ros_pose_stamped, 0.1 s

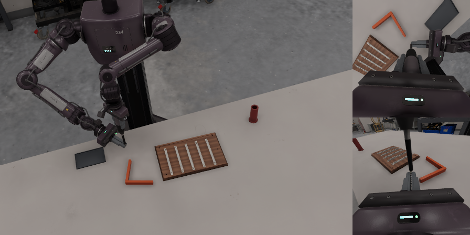R 474 -1 840, 48 83 -28, 86 -50 0, 2. L 481 9 1002, 2 -1 -100, -65 -76 0, 31. Base. Camera 1642 324 2324, -66 -3 -75, 3 100 -7
right_pose: {position: {x: 0.4744, y: -0.0007, z: 0.8400}, orientation: {x: -0.695, y: -0.398, z: -0.519, w: 0.300}}
right_gripper: {position: 0.0018}
left_pose: {position: {x: 0.4814, y: 0.0086, z: 1.0016}, orientation: {x: 0.939, y: -0.344, z: 0.009, w: 0.003}}
left_gripper: {position: 0.0314}
base: {forward: 0.0000, left: 0.0000, turn_left: 0.000}

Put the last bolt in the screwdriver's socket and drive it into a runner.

right_pose: {position: {x: 0.4744, y: -0.0014, z: 0.8403}, orientation: {x: -0.695, y: -0.398, z: -0.519, w: 0.300}}
right_gripper: {position: 0.0000}
left_pose: {position: {x: 0.4808, y: 0.0088, z: 0.9999}, orientation: {x: 0.939, y: -0.344, z: 0.009, w: 0.003}}
left_gripper: {position: 0.0000}
